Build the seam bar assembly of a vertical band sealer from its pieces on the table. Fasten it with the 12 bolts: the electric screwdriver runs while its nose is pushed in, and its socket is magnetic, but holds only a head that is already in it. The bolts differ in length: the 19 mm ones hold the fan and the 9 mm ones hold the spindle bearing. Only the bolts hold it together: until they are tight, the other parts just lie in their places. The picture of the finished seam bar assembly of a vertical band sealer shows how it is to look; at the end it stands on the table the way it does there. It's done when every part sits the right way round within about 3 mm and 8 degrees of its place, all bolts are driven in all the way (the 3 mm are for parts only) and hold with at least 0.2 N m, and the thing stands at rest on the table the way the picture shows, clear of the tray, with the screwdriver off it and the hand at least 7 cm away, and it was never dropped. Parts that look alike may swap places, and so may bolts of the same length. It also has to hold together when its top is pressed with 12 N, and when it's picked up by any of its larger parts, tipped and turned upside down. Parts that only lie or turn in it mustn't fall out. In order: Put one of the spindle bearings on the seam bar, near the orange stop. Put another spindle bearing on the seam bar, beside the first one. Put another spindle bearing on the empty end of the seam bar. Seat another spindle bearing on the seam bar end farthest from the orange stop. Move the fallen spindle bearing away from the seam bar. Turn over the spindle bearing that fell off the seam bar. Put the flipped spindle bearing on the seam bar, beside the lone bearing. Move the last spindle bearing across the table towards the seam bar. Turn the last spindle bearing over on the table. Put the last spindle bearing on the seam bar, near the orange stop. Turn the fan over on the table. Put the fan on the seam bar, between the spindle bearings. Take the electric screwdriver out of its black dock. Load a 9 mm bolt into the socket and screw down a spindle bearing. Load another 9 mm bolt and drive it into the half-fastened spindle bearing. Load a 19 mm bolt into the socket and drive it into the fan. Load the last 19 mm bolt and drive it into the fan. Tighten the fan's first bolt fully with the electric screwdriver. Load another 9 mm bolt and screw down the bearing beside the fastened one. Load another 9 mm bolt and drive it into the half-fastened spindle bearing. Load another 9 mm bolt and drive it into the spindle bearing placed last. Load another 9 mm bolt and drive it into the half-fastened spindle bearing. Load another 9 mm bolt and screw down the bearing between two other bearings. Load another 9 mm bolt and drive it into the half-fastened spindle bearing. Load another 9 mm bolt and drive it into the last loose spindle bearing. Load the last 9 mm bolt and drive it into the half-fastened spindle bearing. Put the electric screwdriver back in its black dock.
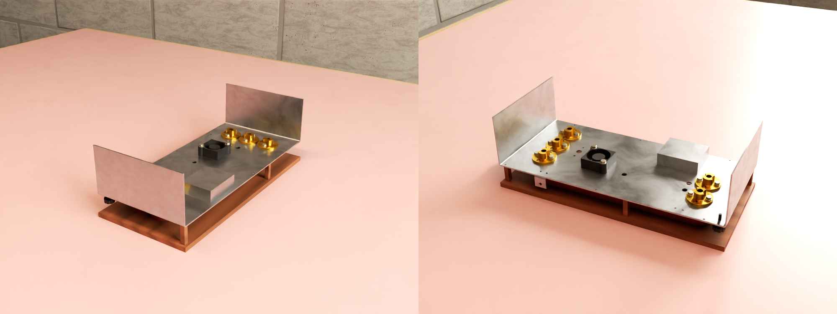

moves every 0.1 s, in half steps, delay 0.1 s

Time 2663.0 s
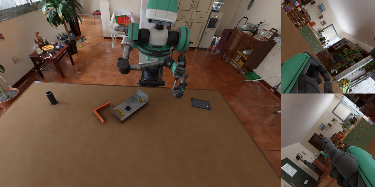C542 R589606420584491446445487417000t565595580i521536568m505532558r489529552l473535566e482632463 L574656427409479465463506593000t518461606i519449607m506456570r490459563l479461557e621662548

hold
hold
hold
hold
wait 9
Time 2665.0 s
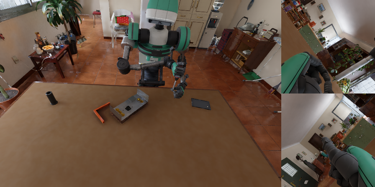C542 R589606420584491446445487417000t565595580i521536568m505532558r489529552l473535566e482632463 L574656427409479465463506593000t518461606i519449607m506457570r490459563l479461557e621662548

Lt500503501i499494501m500500502r500500502l500500502
Lt500504501i499492501m500500502r500500502
Lm500500502r500500502
Lt500502500l500500501
hold
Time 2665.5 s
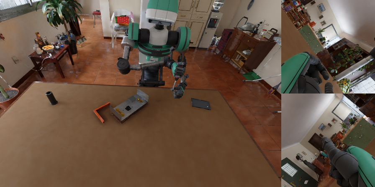C542 R589606420584491446445487417000t565595580i521536568m505532558r489529552l473535566e482632463 L574656427409479465463506593000t517464607i518442608m507457573r490460565l479461559e621662548

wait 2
R500494500
R500490500
R499484502
R491486499 L494498501500502500500
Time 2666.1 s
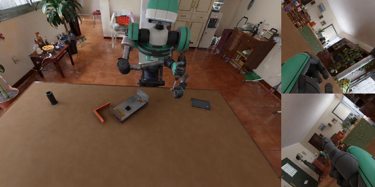C542 R589605420584491446445486417000t565595580i521536568m505532558r489529552l473535566e482632463 L574656427409479465463506593001t517465606i518441608m507457574r490460566l479461560e621662548

R467492492500498500500 L477498499499514497500
R438502485e431492510 L459498497497526493500e550496454
R413506479500498500500 L450498496498534492500
R403506476 L448498495499534490500
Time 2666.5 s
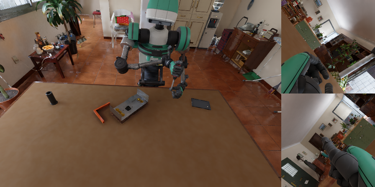C542 R583604419584491447446487417000t565595580i521536568m505532558r489529552l473535566e475631464 L570655427406480474472507596002t517465606i518441608m507457574r490460566l479461560e625662544

R397508475502496501500e392478539 L448498495501534488500
R398508473 L448500495500532486500
R397510470 L447502496502532482500
R398514469499498502500e409468557 L446500495503530481500
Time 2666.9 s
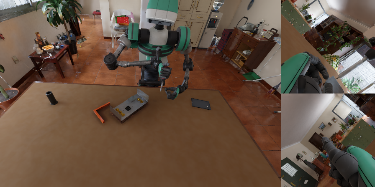C542 R563605413585491448447487416000t565595580i521536568m505532558r489529552l473535566e455627471 L559655426401488497495509600002t517465606i518441608m507457574r490460566l479461560e635660530

R396514469 L445500492503530481500
R396516472500496500500 L444500494503528478500
R397520475 L443502496503524473500
R398524476 L445502497504522472500
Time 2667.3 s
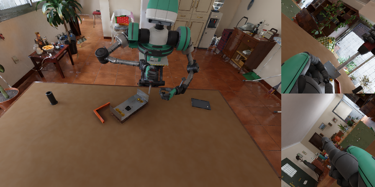C542 R543608407586491450449487415000t565595580i521536568m505532558r489529552l473535566e437621483 L548656426402500517517506598002t517465606i518441608m507457574r490460566l479461560e641655514

R398526476499498502500 L443502496505520470500
R397528477e459466559 L444500494504518469500
R396532476500496500500 L444500494503514466500
R394532475 L446500498502510465500
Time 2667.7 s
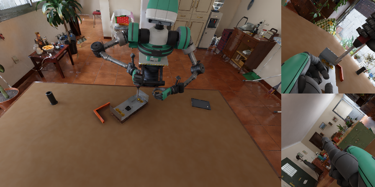C542 R522614402587491451450486414000t565595580i521536568m505532558r489529552l473535566e427615496 L536658425407519532532497595002t517465606i518441608m507457574r490460566l479461560e643647498

R396534476502498501500 L445502500500506464500e492442422
R402532478 L446506502500504464500
R413530479502498501500 L447510501500502464500
R431532481 L448512502497498465500
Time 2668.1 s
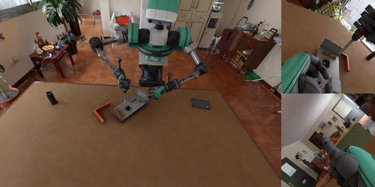C542 R501621397587491452451487414000t565595580i521536568m505532558r489529552l473535566e423610505 L525659425416540537536488593002t517465606i518441608m507457574r490460566l479461560e641636482

R460534488500498500500 L452514500494492465500
R483538496 L454516501492490466500
R497534501 L454520501490488467500e447494467
R500526500 L456522502489486469500
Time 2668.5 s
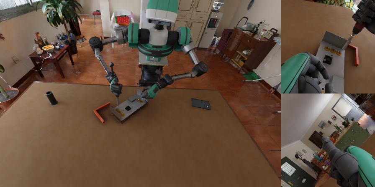C542 R492628394588491453453487413000t565595580i521536568m505532558r489529552l473535566e422611506 L516663425427560533529483594002t517465606i518441608m507457574r490460566l479461560e633633473

R502518501 L459524504488482471500
R502508501 L461524505483480475500
R502502501 L462524506481480478500
R501500498 L463524505481478478500
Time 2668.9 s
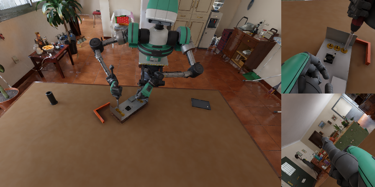C542 R492633394588491453453487413000t565595580i521536568m505532558r489529552l473535566e423613505 L508669425438576520515486598002t517465606i518441608m507457574r490460566l479461560e622634469

R501502498 L463526505481478478500
L466524504482480481500
L478514504
R501498503 L493504503496496495500
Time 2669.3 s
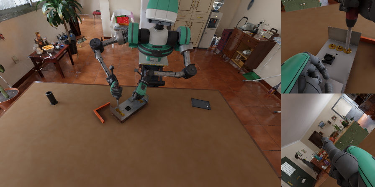C542 R492633394588491453452487413000t565595580i521536568m505532558r489529552l473535566e423613505 L501674425448585502499498600002t517465606i518441608m507457574r490460566l479461560e609637468

hold
R502498501
hold
hold
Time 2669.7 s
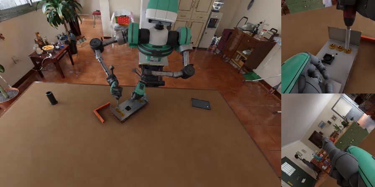C542 R492633394588491453452487413000t565595580i521536568m505532558r489529552l473535566e423613505 L500675425450587499498499600002t517465606i518441608m507457574r490460566l479461560e607637468

hold
hold
hold
hold
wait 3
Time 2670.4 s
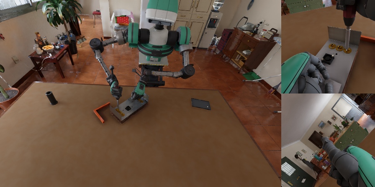C542 R492633394588491453452487413000t565595580i521536568m505532558r489529552l473535566e423613505 L500675425450587499498499600002t517465606i518441608m507457574r490460566l479461560e607637468

hold
hold
hold
hold
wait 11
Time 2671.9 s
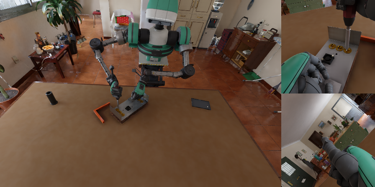C542 R492633394588491453452487413000t565595580i521536568m505532558r489529552l473535566e423613505 L500675425450587499498499600002t517465606i518441608m507457574r490460566l479461560e607637468

hold
hold
hold
hold
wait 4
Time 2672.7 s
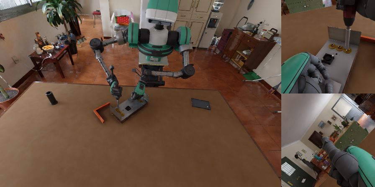C542 R492633394588491453452487413000t565595580i521536568m505532558r489529552l473535566e423613505 L500675425450587499498499600002t517465606i518441608m507457574r490460566l479461560e607637468

hold
hold
hold
hold
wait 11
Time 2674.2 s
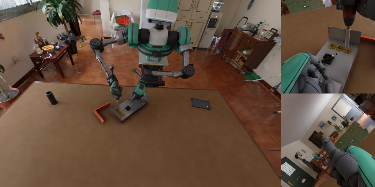C542 R492633394588491453452487413000t565595580i521536568m505532558r489529552l473535566e423613505 L500675425450587499498499600002t517465606i518441608m507457574r490460566l479461560e607637468

hold
hold
hold
hold
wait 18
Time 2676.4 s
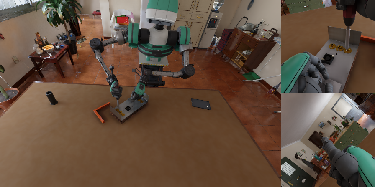C542 R492633394588491453452487413000t565595580i521536568m505532558r489529552l473535566e423613505 L500675425450587499498499600002t517465606i518441608m507457574r490460566l479461560e607637468

hold
hold
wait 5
R500500500
R499504502
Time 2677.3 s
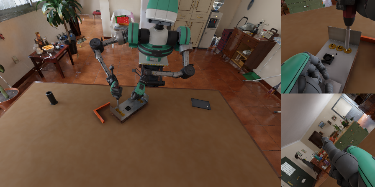C542 R492633394588491453452487413000t565595580i521536568m505532558r489529552l473535566e423613505 L500675425450587499498499600002t517465606i518441608m507457574r490460566l479461560e607637468

R499506502
R500506500
hold
R500502500
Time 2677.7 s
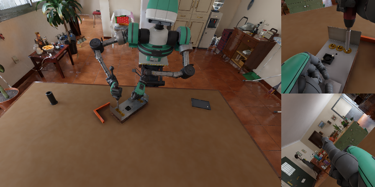C542 R492634394588491453452487413000t565595580i521536568m505532558r489529552l473535566e423614505 L500675425450587499498499600002t517465606i518441608m507457574r490460566l479461560e607637468

R500502500
hold
R500502500
R499502502
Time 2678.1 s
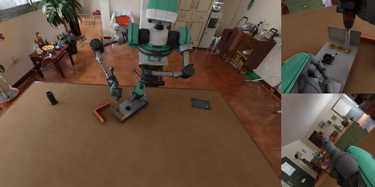C542 R492635394588491453453487413000t565595580i521536568m505532558r489529552l473535566e424614505 L500675425450587499498499600002t517465606i518441608m507457574r490460566l479461560e607637468

hold
hold
hold
hold
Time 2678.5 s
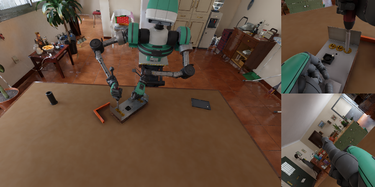C542 R492636394588491453452487413000t565595580i521536568m505532558r489529552l473535566e424614505 L500675425450587499498499600002t517465606i518441608m507457574r490460566l479461560e607638468

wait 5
R499502502
R502504501
R504508501
R506508499
R504510498
